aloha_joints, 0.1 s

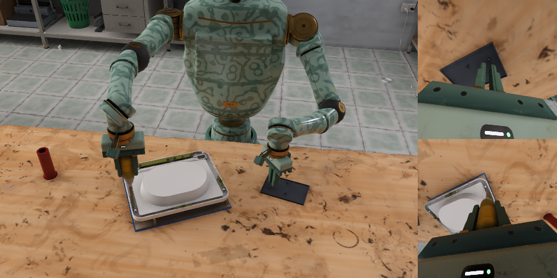R joints 102 14 -98 27 132 -107 32, 676 -253 199, 0 0 -100, 26 -97 0, 33. L joints 47 27 -46 97 94 -132 -142, 486 174 34, 0 0 -100, -83 -55 0, 10. Torso joints 285. Base. Camera 1470 75 937, -79 -10 -60, -12 99 0
[0.828, 0.466, -0.806, 1.692, 1.636, -2.305, -2.485, 0.09, 1.774, 0.243, -1.708, 0.472, 2.301, -1.875, 0.558, 0.30, 0.285, 0.000, 0.000, 0.000]

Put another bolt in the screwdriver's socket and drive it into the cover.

[0.829, 0.467, -0.806, 1.693, 1.637, -2.305, -2.484, 0.09, 1.783, 0.270, -1.715, 0.535, 2.297, -1.873, 0.593, 0.00, 0.285, 0.000, 0.000, 0.000]
